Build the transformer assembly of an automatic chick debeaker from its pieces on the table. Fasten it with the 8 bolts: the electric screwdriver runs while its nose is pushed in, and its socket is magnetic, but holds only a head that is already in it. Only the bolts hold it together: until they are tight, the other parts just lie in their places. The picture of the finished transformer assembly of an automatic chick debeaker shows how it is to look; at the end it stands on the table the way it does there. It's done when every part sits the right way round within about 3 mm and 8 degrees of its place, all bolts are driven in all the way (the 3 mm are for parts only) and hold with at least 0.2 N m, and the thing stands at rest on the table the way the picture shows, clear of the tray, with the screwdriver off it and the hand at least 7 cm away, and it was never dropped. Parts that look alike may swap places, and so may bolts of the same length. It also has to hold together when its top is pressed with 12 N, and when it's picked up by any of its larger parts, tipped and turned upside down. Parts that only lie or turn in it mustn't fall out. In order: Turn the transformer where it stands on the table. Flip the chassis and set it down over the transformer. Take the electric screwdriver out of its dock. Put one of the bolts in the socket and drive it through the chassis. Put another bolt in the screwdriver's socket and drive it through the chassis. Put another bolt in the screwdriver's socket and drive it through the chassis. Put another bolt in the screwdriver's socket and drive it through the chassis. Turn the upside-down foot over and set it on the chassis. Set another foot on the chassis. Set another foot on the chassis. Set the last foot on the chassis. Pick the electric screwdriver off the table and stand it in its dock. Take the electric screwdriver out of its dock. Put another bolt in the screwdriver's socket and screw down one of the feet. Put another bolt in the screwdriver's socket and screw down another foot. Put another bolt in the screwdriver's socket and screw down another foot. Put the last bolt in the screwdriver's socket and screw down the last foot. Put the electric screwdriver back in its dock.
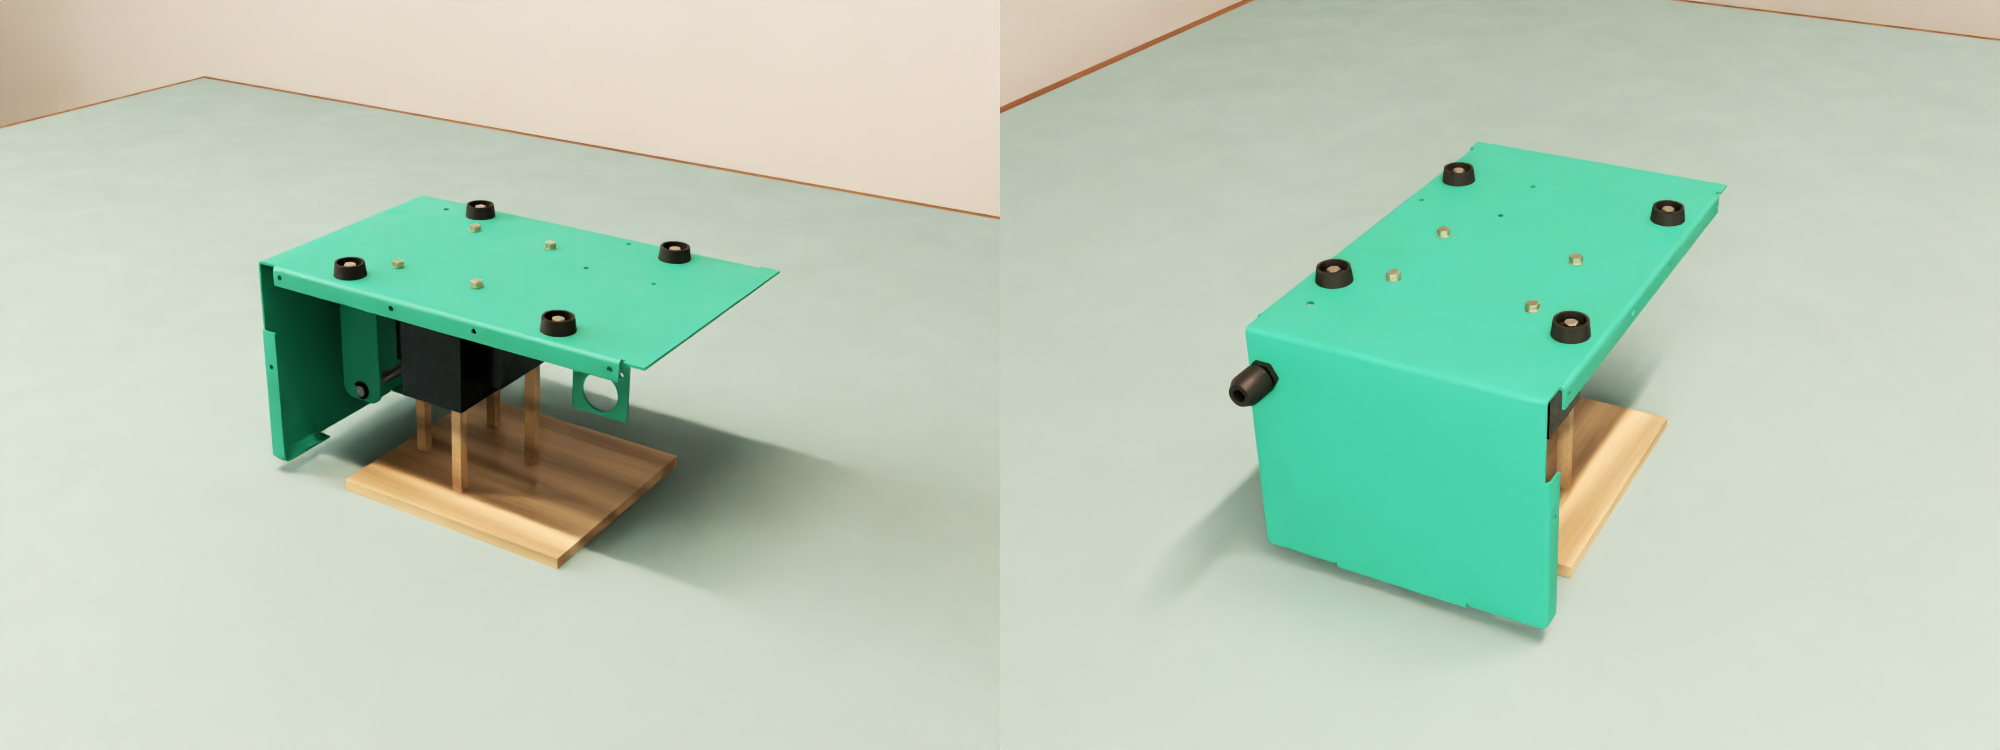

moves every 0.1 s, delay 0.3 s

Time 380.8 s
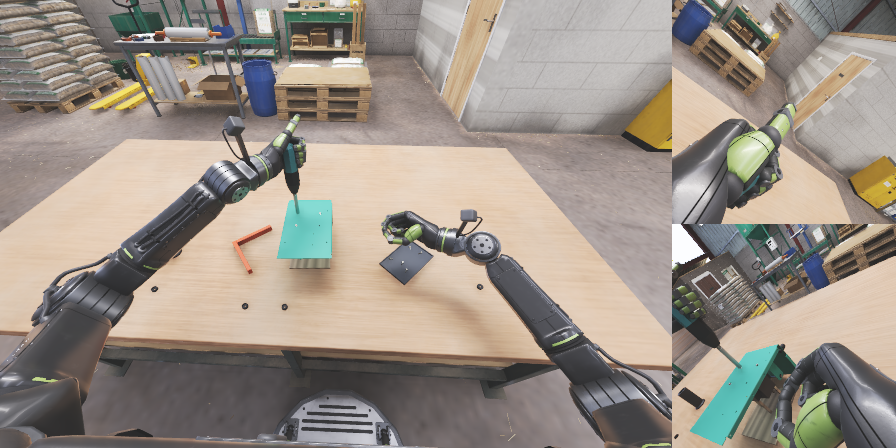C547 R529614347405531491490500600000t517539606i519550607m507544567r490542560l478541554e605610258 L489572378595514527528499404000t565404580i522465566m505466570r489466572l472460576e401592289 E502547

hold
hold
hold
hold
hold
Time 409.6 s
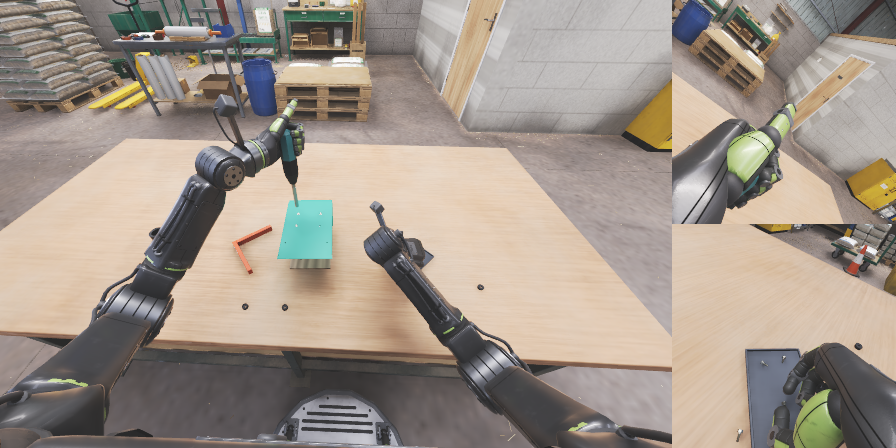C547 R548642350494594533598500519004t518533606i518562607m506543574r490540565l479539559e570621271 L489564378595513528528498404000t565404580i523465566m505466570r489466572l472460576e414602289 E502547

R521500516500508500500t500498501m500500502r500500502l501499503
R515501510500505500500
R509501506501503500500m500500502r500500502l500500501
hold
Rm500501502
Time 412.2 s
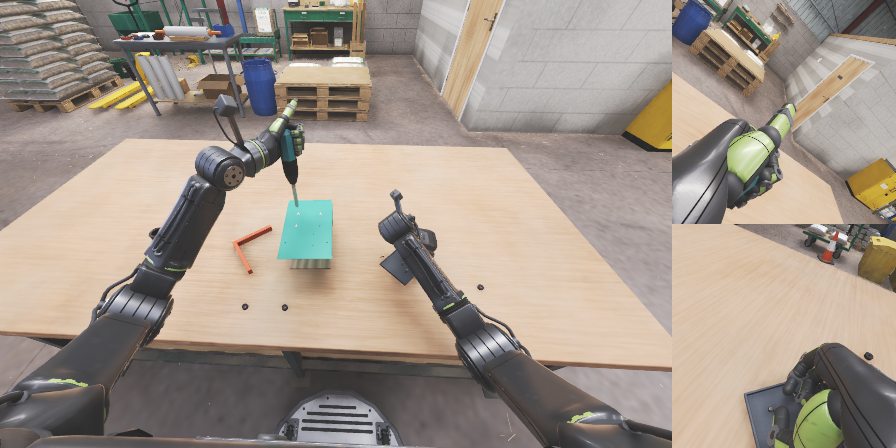C547 R561647361499594534600500502005t518533606i518561608m506544574r490540566l479539559e570617277 L489564378595513528528498404000t565404580i523465566m505466570r489466572l472460576e414602289 E502547

R500504499
hold
R501500499
hold
hold
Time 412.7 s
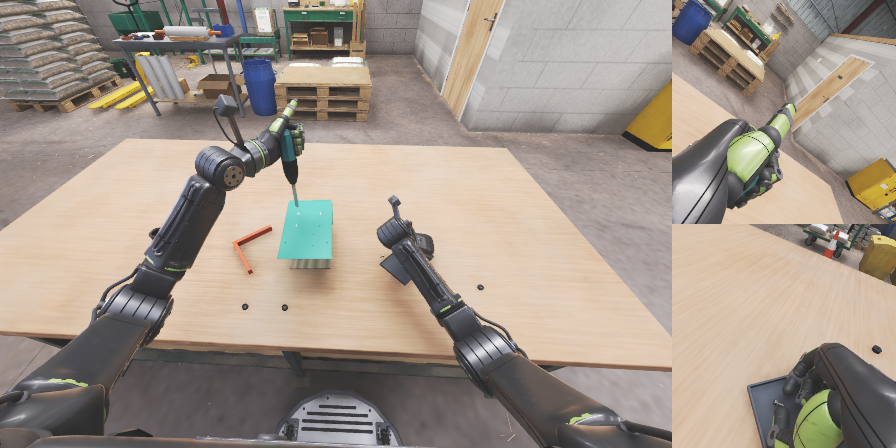C547 R561652362499594534600500502005t518533606i518561608m506544574r490540566l479539559e569618276 L489564378595513528528498404000t565404580i523465566m505466570r489466572l472460576e414602289 E502547

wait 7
R500500499
R500502499
R500503499
R500503499
hold
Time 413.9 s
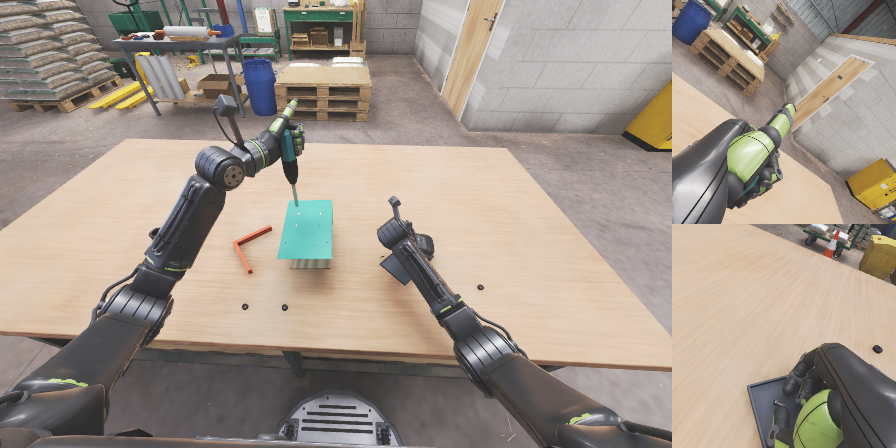C547 R561652362499594534600500502005t518533606i518561608m506544574r490540566l479539559e569618276 L489564378595513528528498404000t565404580i523465566m505466570r489466572l472460576e414602289 E502547

Rt500502500i500498500
Rt500504500i500495500
hold
R501501498i500496501
Ri500496501
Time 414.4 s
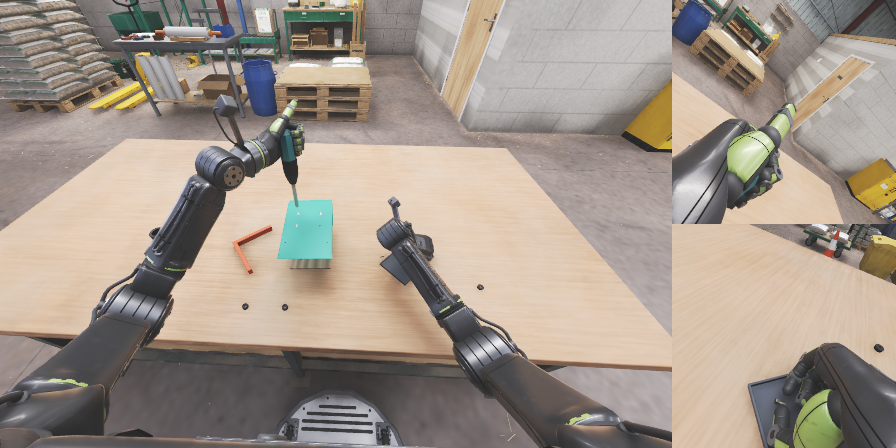C547 R561653362499594535600500502003t518534606i518560607m506544574r490540566l479539559e569618276 L489564378595512528528498404000t565404580i523465566m505466570r489466572l472460576e414602290 E502547

Rt499501501i500496501
Rt500502500i501496500
Rt500503500
Rt500504500i500498500
R500501499
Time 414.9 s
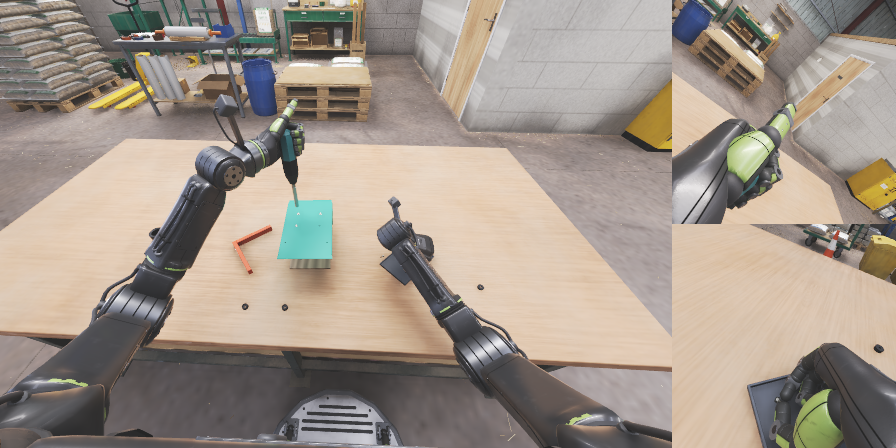C547 R561653362500594534600500502000t518537606i519554608m506544574r490540566l479539559e569618276 L489564378595513527528498404000t565404580i523465566m505466570r489466572l472460576e414602289 E502547

Rt500500499i500499499
Rt500502498i501496497m500500497r500500498l500500498
R500501498r500500497l501500497
Rm500500497
Rm500500497r500500497l501501497
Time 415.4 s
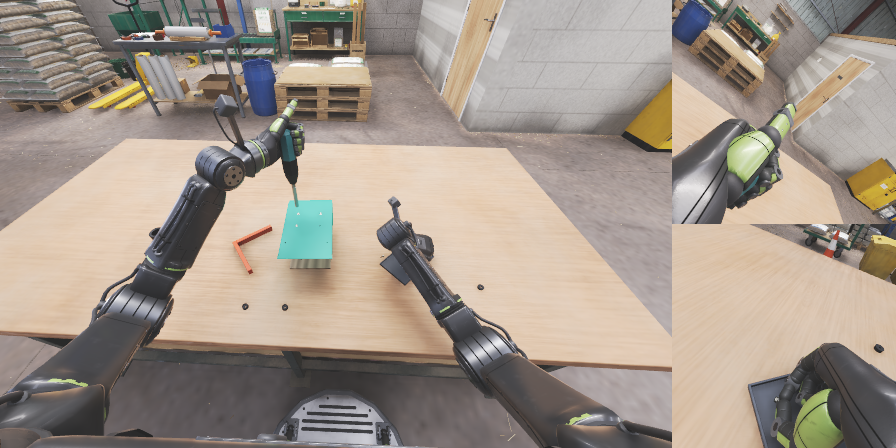C547 R561653362500594534600500502000t518539606i519552608m506544574r490540566l479539559e569618276 L489564378595512527528498404000t565404580i523465566m505466570r489466572l472460576e414602289 E502547

Rm500500497r500500497
Rm500500497l500500498
Rm500500497r499500497l500500498e459513487
Ri500496499m500500497l500500498
R500501496t500501499i500498499m500500497r500501498l500501499
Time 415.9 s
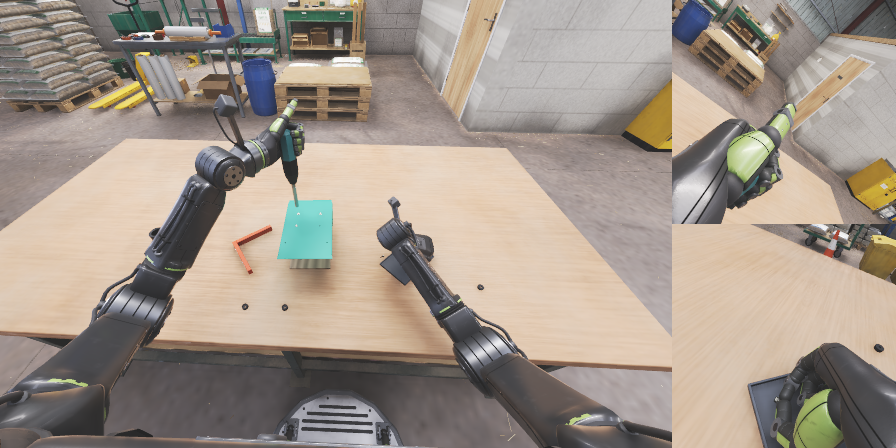C547 R561653362499594534600500502000t518539605i519552607m506544569r491540561l479540555e568619276 L489564378595513528528498404000t565404580i523465566m505466570r489466572l472460576e414602289 E502547

R502499499m500500499
R501497499r500502500
R501494499m500500501l500500501
R500491499
R501489499m500500501r500500501
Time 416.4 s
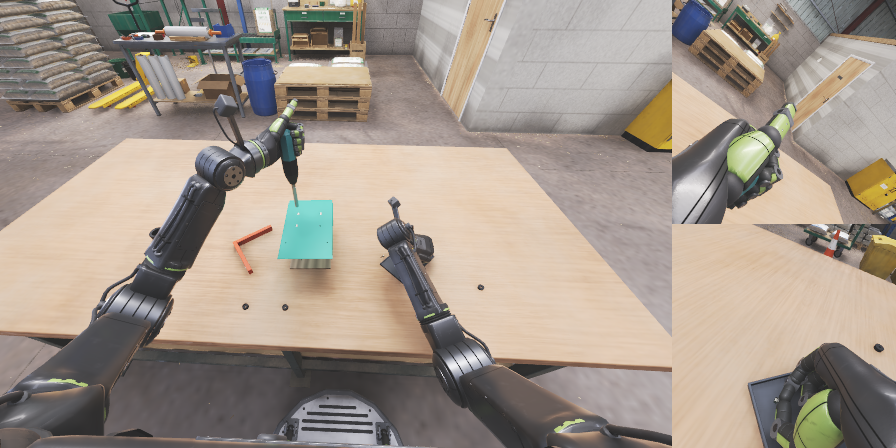C547 R561653362499594534600500502000t518538605i519551607m507544565r490541558l479540553e559622272 L489564378595512527528498404000t565404580i523465566m505466570r489466572l472460576e414602289 E502547

R501488499
R501488499
R500490499
R500492500
R500494500
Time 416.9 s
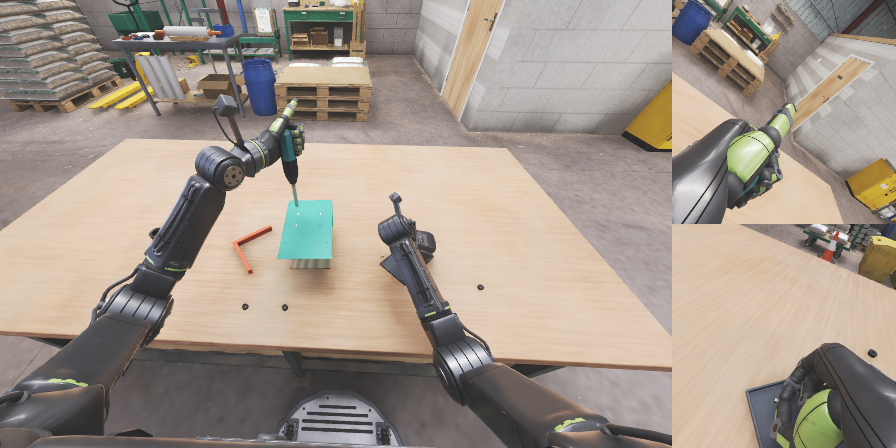C547 R561648361499594534600500502000t518538605i519552607m507544567r490542560l478540554e559622273 L489564378595512528528498404000t565404580i523465566m505466570r489466572l472460576e414602289 E502547

hold
hold
hold
hold
hold
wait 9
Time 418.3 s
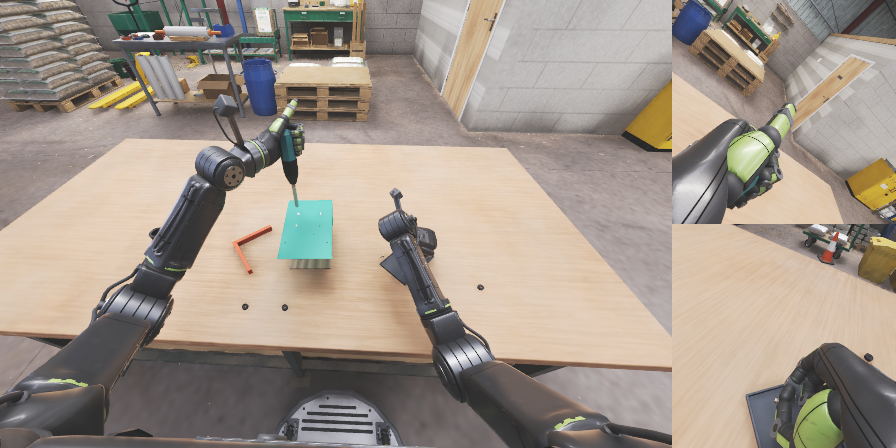C547 R561646362499594534600500502000t518538605i519552607m507544567r490542560l478540554e558621274 L489564378595513528528498404000t565404580i523465566m505466570r489466572l472460576e414602289 E502547

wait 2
R500498498500498500500
R499496498501495500500
R497493497501491500500
R496490496502487501500
R495489496502484501500
R495488496502483501500e519503491
R494487495503482501500e529499493
R494487495503482501500
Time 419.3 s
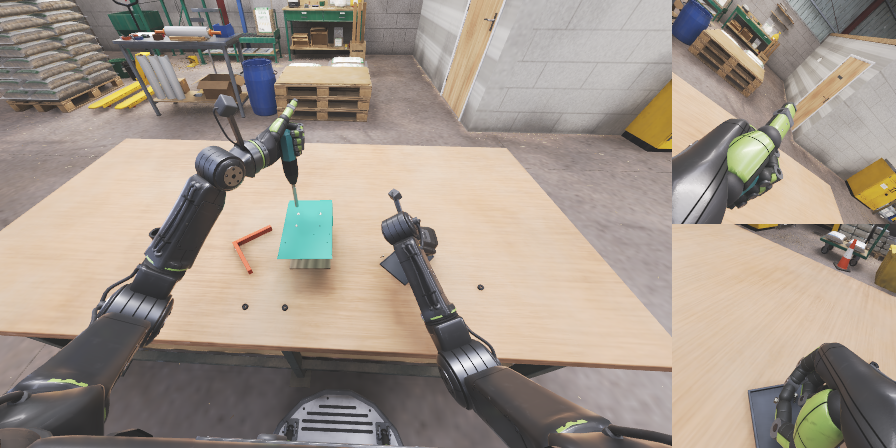C547 R559643361495593535599500515000t518538605i519552607m507544567r490542560l478540554e561622271 L489564378595512527528498404000t565404580i523465566m505466570r489466572l472460576e414602289 E502547

R494487496503482502500e523499492
R494487495503482502500
R493487495504482503500t500502500
R492487495505482504500
R493487495505483505500
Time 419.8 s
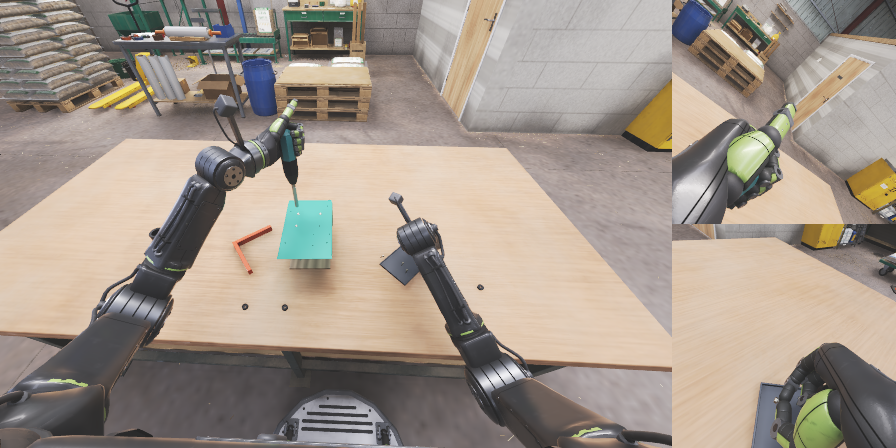C547 R555637359481591536589500546000t518538605i519552607m507544567r490542560l478540554e573623266 L489564378595513527528498404000t565404580i523465566m505466570r489466572l472460576e414602289 E502547

R493487496505483506500
R493487496506483506500i501497499
R493488495506484506500
R492488495505484507500
R492488495505484509500t500502499
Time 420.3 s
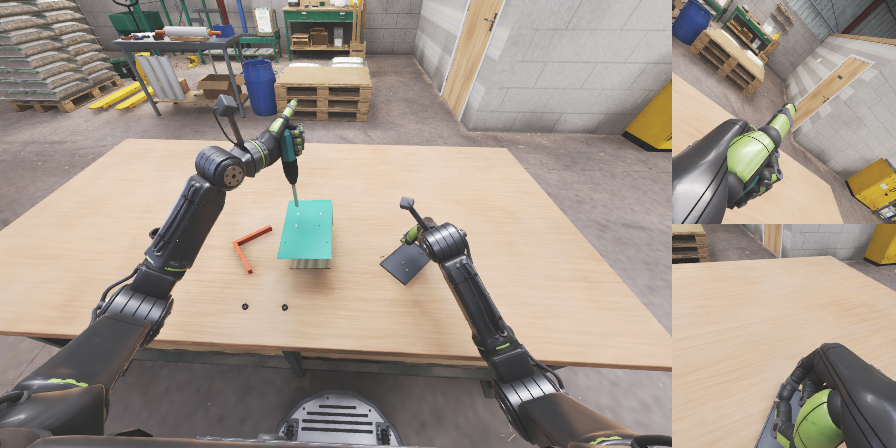C547 R551630357463586534568501573000t518539606i519552607m507544567r490542560l478540554e583622260 L489564378595513527528498404000t565404580i523465566m505466570r489466572l472460576e414602289 E502547

R492487496505485510500e518493493
R492488495505486511500
R492489495505486511500
R491490495504486512500
R491490496504487513500
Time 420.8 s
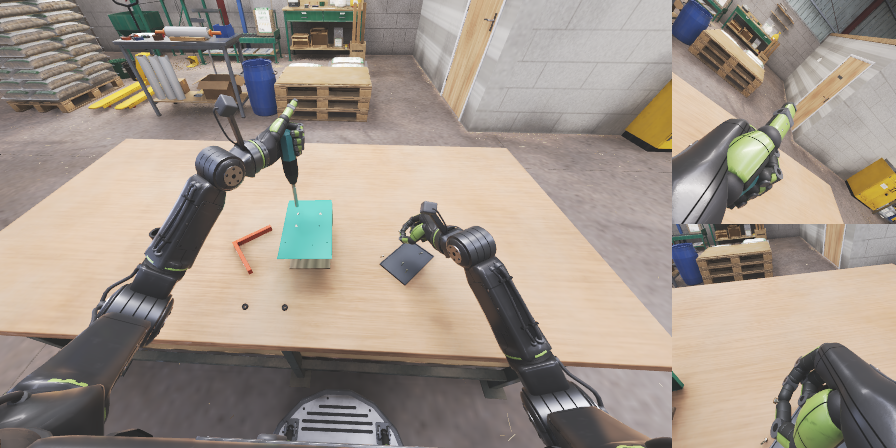C547 R545624355441576528543501590000t518539606i520551608m507544567r490542560l478540554e592620256 L489564378595513527528498404000t565404580i523465566m505466570r489466572l472460576e414602289 E502547

R491490495503488514500 L501497498
R491491495503489514500 L504494497
R491491495503490515500 L508488494
R491491495502491516500 L515481491
R491492495501491517500 L522474488
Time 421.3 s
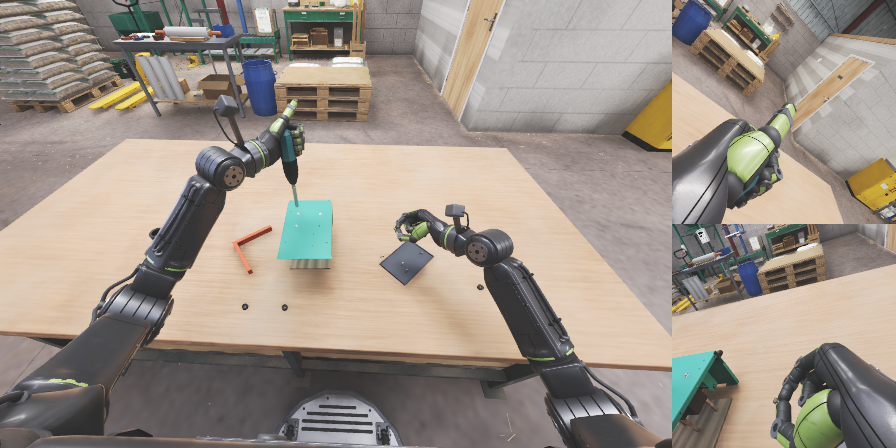C547 R540618352420558515520501598000t518539606i520551608m507544567r490542560l478540554e598617253 L489564378595513528528498404000t565404580i523465566m505466570r489466572l472460576e414602289 E502547

R491493495501492517500 L528469485
R492494496501494517500 L531465484
R492495496501495518500 L532464483
R492496495500496518500 L533464482500501501500
R493495496500498518500 L533468482500502501500e522479519
